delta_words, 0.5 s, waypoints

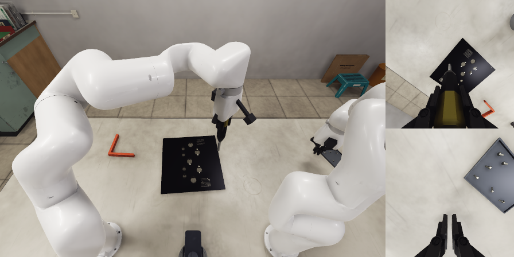R 593 722 502, -3 100 0, 87 2 -50, 7. L 114 498 470, 0 100 0, -71 0 -70, 33. Camera 806, 0 75 66, 100 0 0

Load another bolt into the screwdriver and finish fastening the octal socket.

R right 100 down 3 near 21 tipaway 7 ccw 9 tipright 5 open 1 L up 1 close 33
